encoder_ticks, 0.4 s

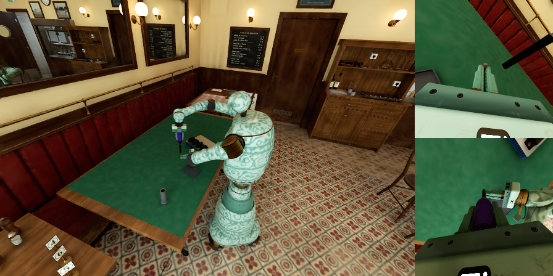R joints 107 3 -106 64 -104 97 -91, 550 -1 251, 0 0 -100, -87 -50 0, 37. L joints 64 1 -112 79 33 -122 11, 529 17 74, 93 26 -28, 37 -80 48, 4. Torso joints 329. Base. Camera -81 1052 996, 30 -80 -52, -93 -37 4
3271,2081,846,2775,869,3156,1010,37,2777,2057,770,2946,2420,659,2173,4,329,0,0,2048

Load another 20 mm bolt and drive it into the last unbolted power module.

3273,2082,847,2777,869,3157,1010,27,2794,1993,671,2859,2441,622,2008,0,329,0,0,2048
